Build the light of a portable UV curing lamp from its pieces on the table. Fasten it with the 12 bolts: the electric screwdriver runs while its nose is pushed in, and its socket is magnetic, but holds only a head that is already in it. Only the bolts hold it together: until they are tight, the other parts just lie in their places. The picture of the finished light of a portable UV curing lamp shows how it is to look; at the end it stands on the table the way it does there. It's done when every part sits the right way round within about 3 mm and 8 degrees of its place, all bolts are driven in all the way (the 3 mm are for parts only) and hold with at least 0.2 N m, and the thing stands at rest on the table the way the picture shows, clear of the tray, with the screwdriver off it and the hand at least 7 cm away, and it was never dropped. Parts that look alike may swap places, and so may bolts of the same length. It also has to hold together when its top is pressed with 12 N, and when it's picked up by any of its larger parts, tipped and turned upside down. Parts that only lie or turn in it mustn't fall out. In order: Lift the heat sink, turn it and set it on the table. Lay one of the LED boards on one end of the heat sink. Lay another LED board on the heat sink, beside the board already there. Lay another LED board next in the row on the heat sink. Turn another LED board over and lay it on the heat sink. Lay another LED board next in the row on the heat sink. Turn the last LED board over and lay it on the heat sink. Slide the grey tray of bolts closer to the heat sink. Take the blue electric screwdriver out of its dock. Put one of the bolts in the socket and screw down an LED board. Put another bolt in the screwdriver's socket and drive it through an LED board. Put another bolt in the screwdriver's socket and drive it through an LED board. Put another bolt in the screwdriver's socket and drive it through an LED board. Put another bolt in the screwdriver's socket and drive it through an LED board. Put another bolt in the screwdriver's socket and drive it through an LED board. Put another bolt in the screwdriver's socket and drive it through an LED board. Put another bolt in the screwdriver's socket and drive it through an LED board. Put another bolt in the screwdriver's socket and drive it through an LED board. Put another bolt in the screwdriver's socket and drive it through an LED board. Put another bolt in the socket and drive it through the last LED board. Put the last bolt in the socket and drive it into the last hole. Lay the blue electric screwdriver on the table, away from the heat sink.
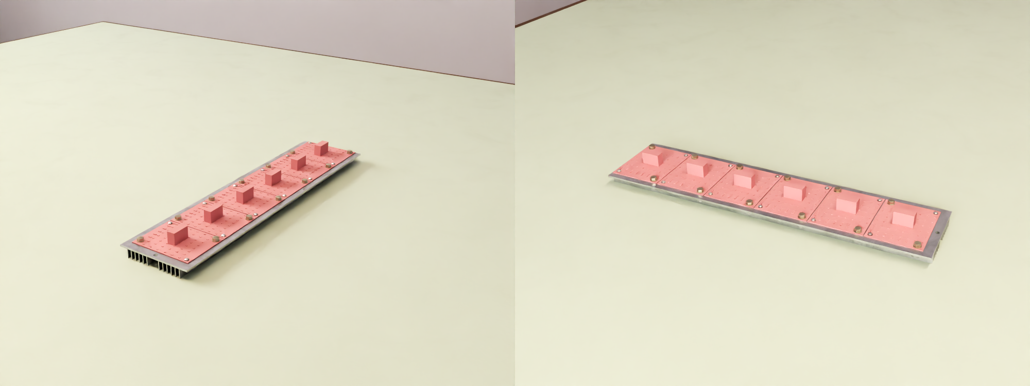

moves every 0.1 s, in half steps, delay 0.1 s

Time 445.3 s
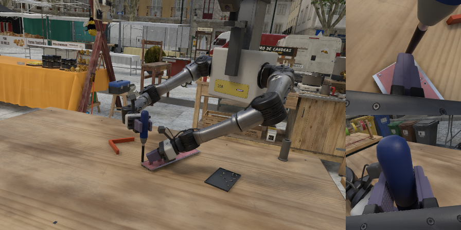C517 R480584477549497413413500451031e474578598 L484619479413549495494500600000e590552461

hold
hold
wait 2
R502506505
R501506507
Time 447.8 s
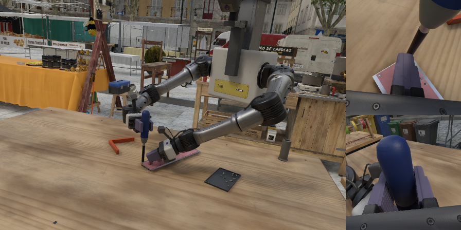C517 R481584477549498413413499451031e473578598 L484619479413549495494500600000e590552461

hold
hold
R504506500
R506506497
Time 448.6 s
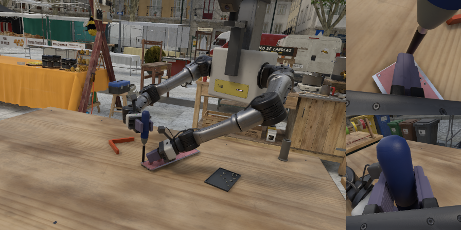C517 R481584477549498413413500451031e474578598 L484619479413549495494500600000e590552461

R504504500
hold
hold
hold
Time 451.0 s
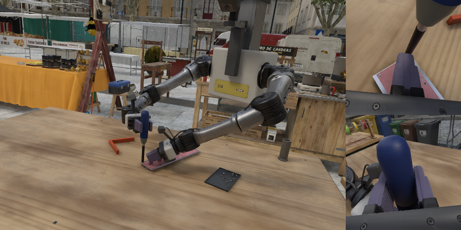C517 R480584477550498413413500450031e474578597 L484619479413549495494500600000e590552461

R496506507
hold
R499506506
R499506506
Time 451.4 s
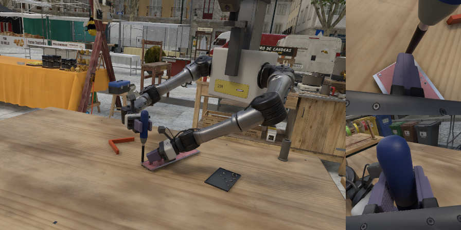C517 R480584477550496413413500450031e474578597 L484619479413549495494500600000e590552461

R498506508
R501506507
R503508506
R504506505
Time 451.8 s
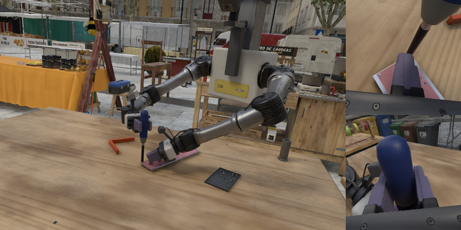C517 R480584478550496413413499450031e474579598 L484619479413549495494500600000e590552461

R504506505
hold
hold
R501506503
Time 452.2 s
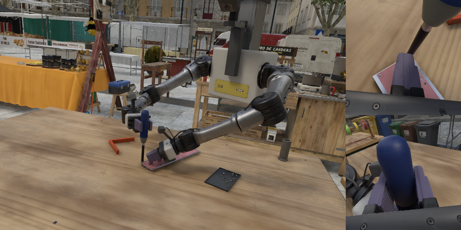C517 R480584478550497413413499450031e474579598 L484619479413549495494500600000e590552461

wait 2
R504508502
R507506504
R508506502
R504506502
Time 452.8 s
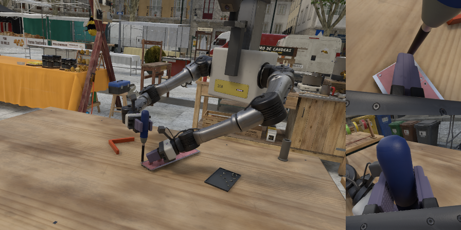C517 R480584478550497413413498450031e474578598 L484619479413549495494500600000e590552461

hold
R502506501
hold
hold
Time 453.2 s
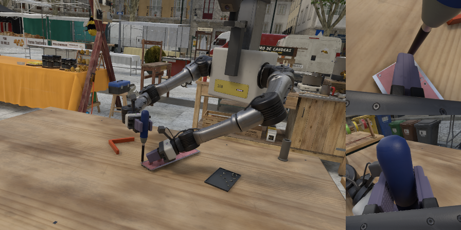C517 R480584478550498413413499450031e474578598 L484619479413549495494500600000e590552461

R506504501
R509504500
R506506501
hold
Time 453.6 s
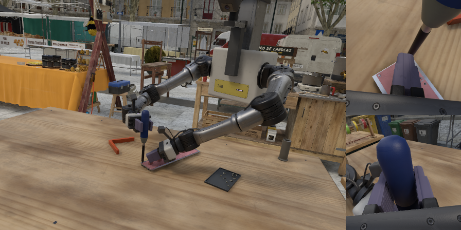C517 R481584478550498413413499450031e473578598 L484619479413549495494500600000e590552461

R502506501
hold
hold
R507504499
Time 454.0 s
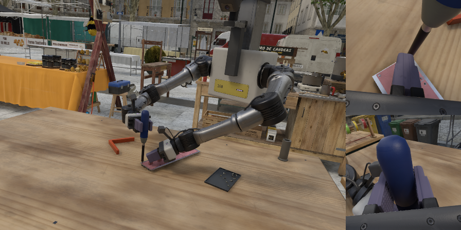C517 R480584478550498413413499450031e473578598 L484619479413549495494500600000e590552461

R510506498
R511506497
R509506496
R503498499
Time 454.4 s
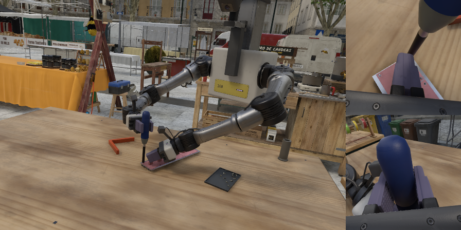C517 R481585477550499413413499450031e474578598 L484619479413549495494500600000e590552461

R501502503498500499500
hold
R502504501499500502500
R503506499
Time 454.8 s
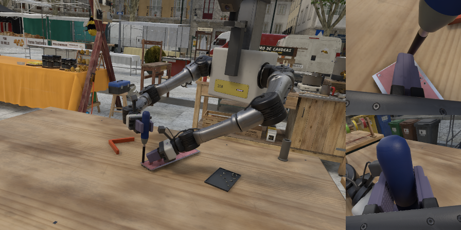C517 R481585478550498413413499450031e474578598 L484619479413549495494500600000e590552461

R502508501499500502500
hold
R502508501
hold
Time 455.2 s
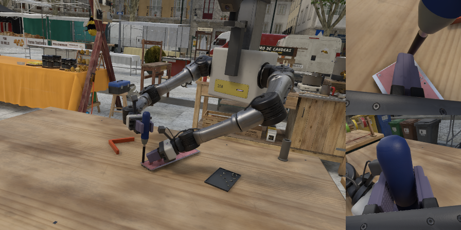C517 R481585478550499413413498450031e474579598 L484619479413549495494500600000e590552461

hold
hold
hold
R502500501500500500500 L502500501500500500500
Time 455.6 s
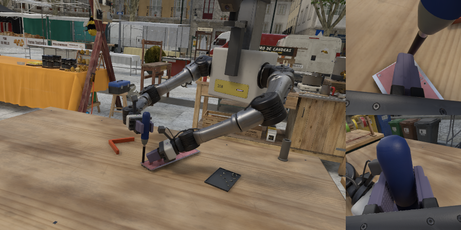C517 R481586478550499413413498450031e474579598 L484619479413549495494500600000e590552461

hold
hold
L502502501
hold
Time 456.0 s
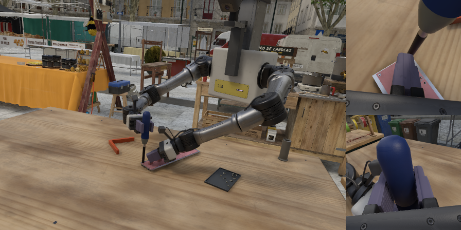C517 R481585478550499413413498450031e474578598 L484619479413549495494500600000e590552461

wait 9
R502502501
R502500501
hold
hold
hold
R500502500
R500504500
hold
R501504498
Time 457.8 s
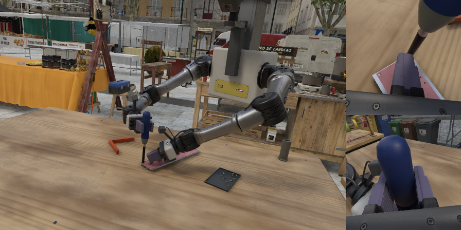C517 R481585478550499413413498450031e474578598 L484619479413549495494500600000e590552461

R504504497
hold
R505504503
R504504505
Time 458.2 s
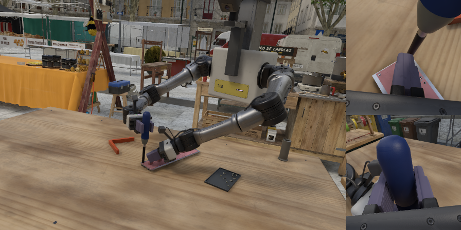C517 R482585477550500413413498450031e474578598 L484619479413549495494500600000e590552461

R502504505
R498504504
R496504500
R497504496
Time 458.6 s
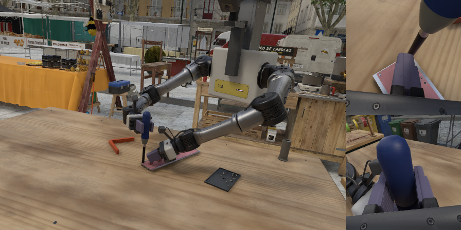C517 R481585478550498413413498450031e474579598 L484619479413549495494500600000e590552461

R502504496
R504506500
hold
R504508502
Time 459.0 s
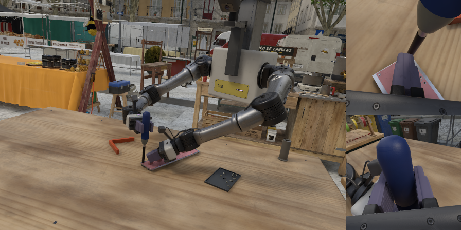C517 R481586478550499413413498450031e474578598 L484619479413549495494500600000e590552461

R504508502
R504510502
R504510502
R504510500
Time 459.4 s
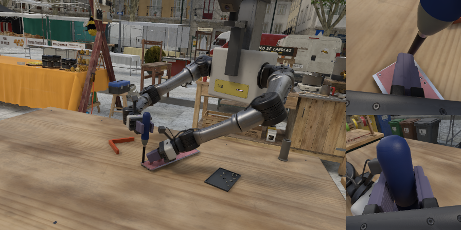C517 R482586478550499413413498450031e474579598 L484619479413549495494500600000e590552461

R504510500
hold
hold
hold
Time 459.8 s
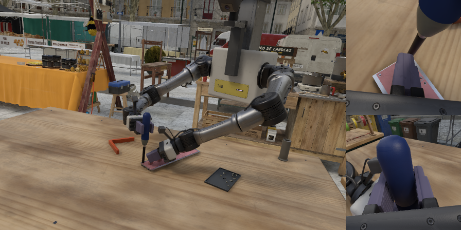C517 R482586478550499413413498450031e474579598 L484619479413549495494500600000e590552461

hold
hold
hold
R504510500
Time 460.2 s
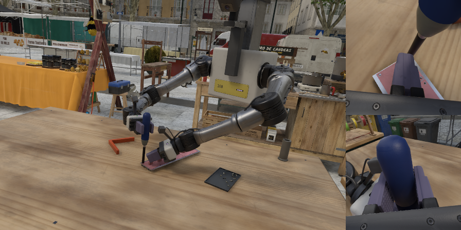C517 R482586478550499413413498450031e474579598 L484619479413549495494500600000e590552461

hold
hold
R504510502
hold
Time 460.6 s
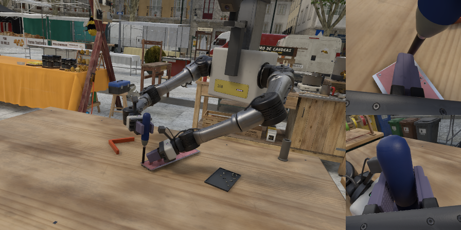C517 R482587478550499413413498450031e474579598 L484619479413549495494500600000e590552461

hold
R504510500
hold
hold
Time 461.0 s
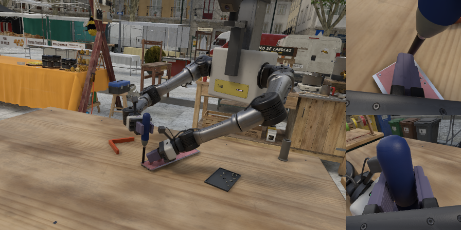C517 R482587478550499413413498450031e474579598 L484619479413549495494500600000e590552461

hold
hold
hold
hold
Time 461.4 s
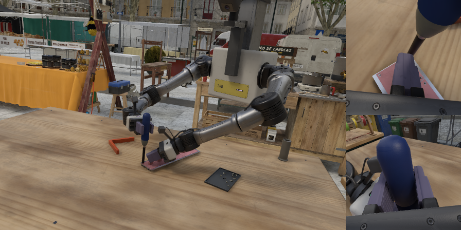C517 R482587478550499413413498450031e474579598 L484619479413549495494500600000e590552461

hold
R504512502
hold
hold
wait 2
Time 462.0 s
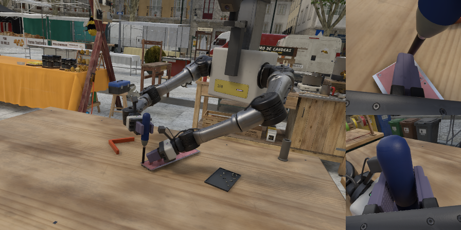C517 R481587478550499413413498450031e474579598 L484619479413549495494500600000e590552461

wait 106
R506510501
R504502502
R502490501
R500476500
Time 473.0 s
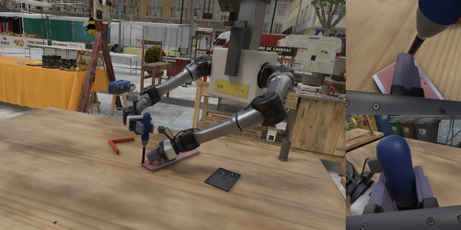C517 R482586478550499413413498450031e474579598 L484619479413549495494500600000e590552461

R500462500
R500438500
R497432501 L498500499
R497438501 L498494499513492498500
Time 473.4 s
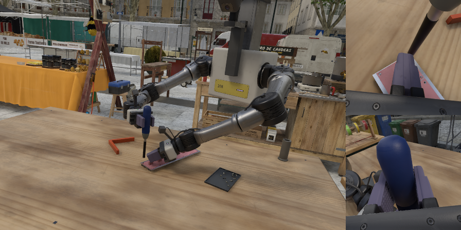C517 R482577478550499413413498450031e472575599 L485619479413549495494500600000e590552461

R500454500 L500486500528482494500
R501474498 L504474497548468489500
L509468496566454485514
L522472493578440484510
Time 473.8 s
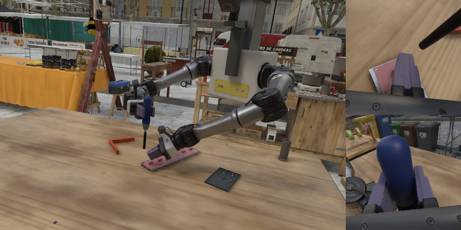C517 R482569478550499413413498450031e469570599 L485615479417555494477476594000e589548460

L537484490583432484500
L550494486583428484500
L556500484581424484500
L556502484575420485500
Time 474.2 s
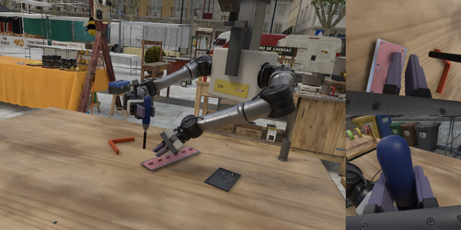C517 R482569478550499413413498450031e469570599 L494612477427568492436437545010e594543457

L556502484571418485500
L558504483566416487500e543520486
L559504481563412488500
L559506481558408488500
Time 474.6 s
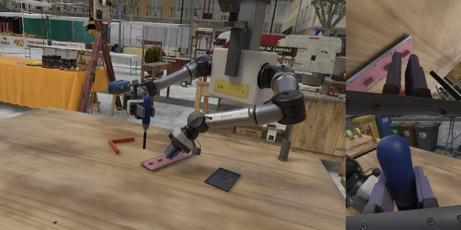C517 R482570478550499413413498450031e469570599 L505612474440580489426440468010e604547454

L558504483556406488500
L556504484551402488500e533518497
L557502482546400490500
L557500482541398490500
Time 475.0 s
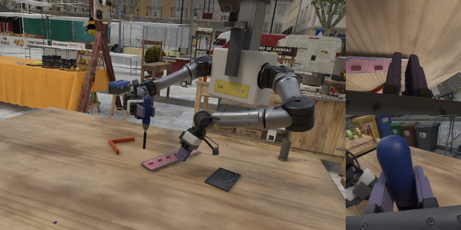C517 R482569478550499413413498450031e469570599 L517612471456589486468470410010e612552453

L559504481537396490500e529514497
L558502483531394492500
L556502479527394492500
L555502481523392491500e522512500
